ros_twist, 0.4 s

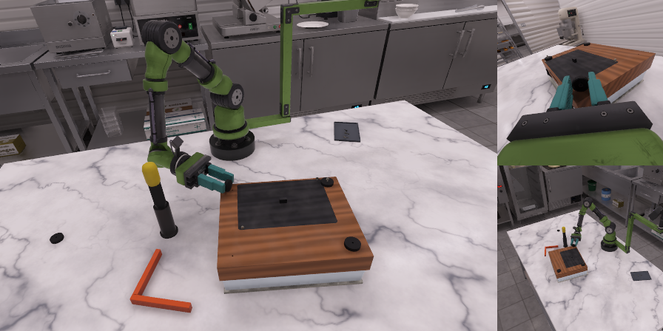R 349 -77 122, 67 74 -11, 74 -67 0, 32. Camera 941 -127 592, -80 16 -58, 23 97 -5

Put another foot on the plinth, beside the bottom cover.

twist: {linear: {x: 0.001, y: 0.000, z: -0.001}, angular: {x: 0.00, y: -0.01, z: 0.00}}
gripper: {position: 0.047}
